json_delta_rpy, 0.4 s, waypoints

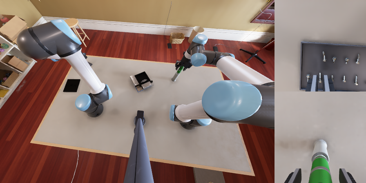R 476 -317 183, 0 0 -100, 0 -100 0, 58. L 560 686 54, 0 0 -100, -94 34 0, 8. Camera -100 7 842, 42 5 -91, 12 -99 0

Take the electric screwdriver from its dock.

{"right": {"position": {"x": -0.3, "y": 0.0, "z": -1.0}, "rotation": {"roll": 0.1, "pitch": 0.0, "yaw": 0.3}, "grip": 0.00}, "left": {"position": {"x": -0.1, "y": 0.2, "z": 0.0}, "rotation": {"roll": -0.1, "pitch": 0.0, "yaw": 0.4}, "grip": 0.11}}
